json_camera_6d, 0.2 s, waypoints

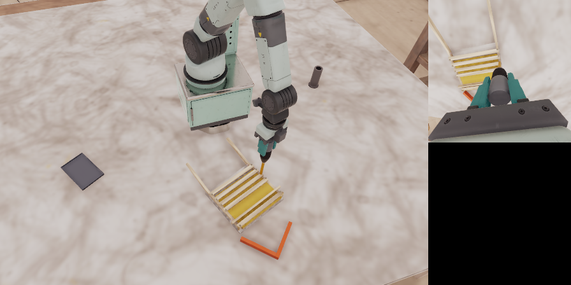R 173 17 1034, -2 62 78, 78 -49 40, 36. Camera 1010, 0 -62 -78
{"arm": {"position": [0.173, 0.017, 1.034], "rotation": [-0.630, -0.616, 0.473, 0.776, -0.485, 0.402], "gripper": 0.036}}

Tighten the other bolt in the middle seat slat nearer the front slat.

{"arm": {"position": [0.172, 0.016, 1.032], "rotation": [-0.631, -0.614, 0.474, 0.776, -0.497, 0.389], "gripper": 0.000}}
